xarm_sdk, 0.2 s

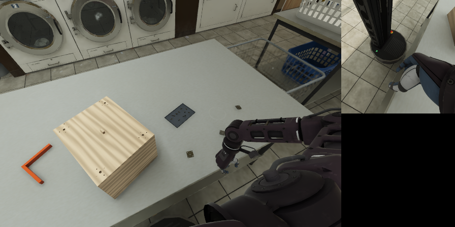R 223 -361 48, -29 -45 -84, -2 88 -47, 21, tips 13 16 105, 13 61 106, 5 37 62, -8 34 56, -18 33 50. Base. Head -26 51. Camera 119 -36 708, 56 -27 -78, -44 -90 0
arm.set_servo_cartesian([222.6, -360.9, 48.4, -150.9, -15.4, 172.6])
arm.set_gripper_position(219)
arm.move_thumb(12.8, 15.6, 104.5)
arm.move_index(13.0, 61.4, 105.6)
arm.move_middle(5.2, 36.6, 62.2)
arm.move_ring(-8.4, 33.9, 55.5)
arm.move_little(-18.0, 32.7, 50.1)
base.move(0.0, 0.0, 0.0)
head.move(-25.8, 51.4)

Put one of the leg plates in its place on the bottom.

arm.set_servo_cartesian([230.5, -355.6, 46.7, -143.7, -10.2, 158.5])
arm.set_gripper_position(120)
arm.move_thumb(13.8, 23.6, 103.6)
arm.move_index(14.1, 50.4, 103.6)
arm.move_middle(5.2, 36.6, 61.9)
arm.move_ring(-8.0, 33.9, 55.4)
arm.move_little(-17.9, 32.7, 49.7)
head.move(-25.7, 51.4)
